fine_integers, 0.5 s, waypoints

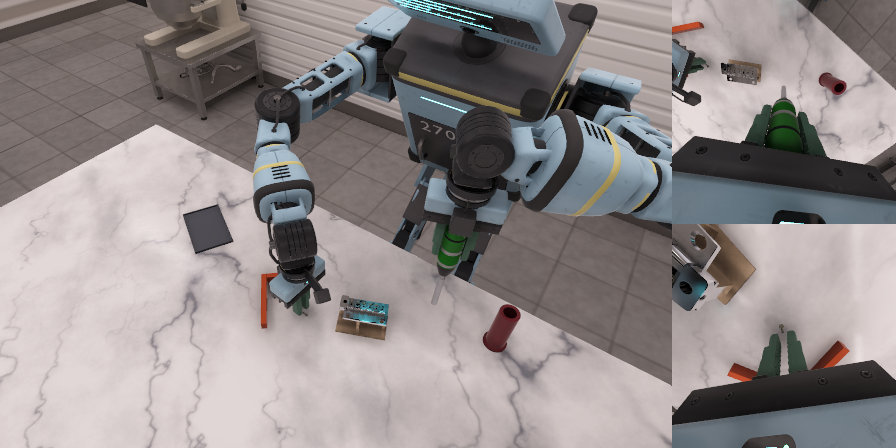R 609 -94 25, 0 0 -100, 100 -8 0, 11. L 505 150 278, -1 -1 -100, -34 94 0, 35. Base. Camera 990 261 798, -58 -40 -71, -58 81 1
60897,-9436,2456,-23089,-21240,3,1083,50470,15037,27814,5435,-30855,74,3510,0,0,0

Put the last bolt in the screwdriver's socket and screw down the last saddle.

60810,-9326,1977,-23823,-20408,8,1083,50453,15033,27924,5436,-30861,74,10,0,0,0
